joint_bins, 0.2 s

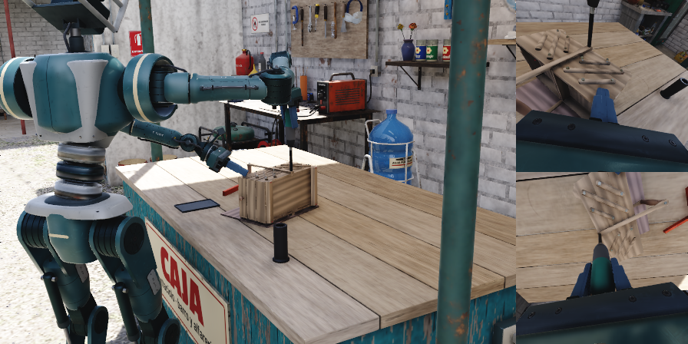R joints 82 69 -72 88 -101 95 -127, 493 -456 324, 14 -10 -99, 58 82 0, 32. L joints 66 -12 -102 62 -94 12 -17, 421 -312 169, 12 -87 -47, -99 -13 -1, 0. Torso joints 468. Base. Camera -1197 -972 599, 91 34 -24, 35 -94 -3

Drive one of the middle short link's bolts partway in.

127 128 128 128 128 126 128 0 128 128 128 128 129 128 127 0 128 128 128 128
